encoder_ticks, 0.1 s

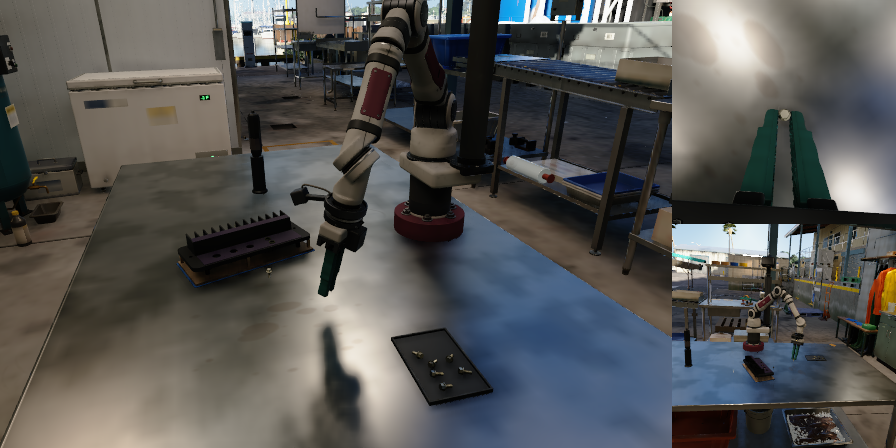R joints -47 44 98 -34 47 -85, 336 269 49, 17 -16 -97, -70 -72 0, 11. Camera 518 965 480, -25 -88 -40, -96 29 -2
1519,2546,3162,1661,2580,1084,11

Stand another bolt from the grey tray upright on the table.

1534,2554,3200,1470,2586,1232,9
